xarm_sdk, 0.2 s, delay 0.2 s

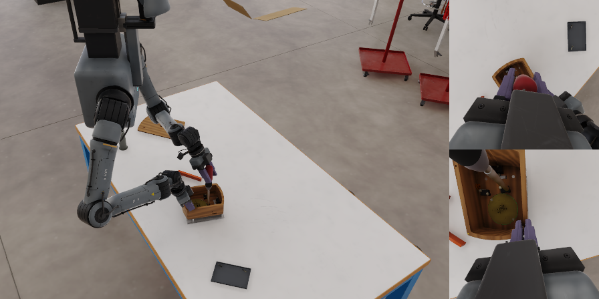R 296 -183 867, 36 11 -93, 29 -96 0, 8. L 387 -132 996, 42 -24 -88, -51 -86 -1, 39. Base. Camera 326 -1477 2277, 7 76 -64, 100 -7 3
right.set_servo_cartesian([296.4, -183.3, 867.2, -179.8, -21.9, 17.0])
right.set_gripper_position(68)
left.set_servo_cartesian([386.8, -132.0, 996.0, -179.3, -28.9, -31.0])
left.set_gripper_position(356)
base.move(0.0, 0.0, 0.0)

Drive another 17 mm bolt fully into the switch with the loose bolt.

right.set_servo_cartesian([296.6, -182.8, 862.2, -179.7, -21.8, 16.9])
right.set_gripper_position(80)
left.set_servo_cartesian([384.8, -130.6, 992.0, -179.2, -28.8, -31.1])
left.set_gripper_position(3)
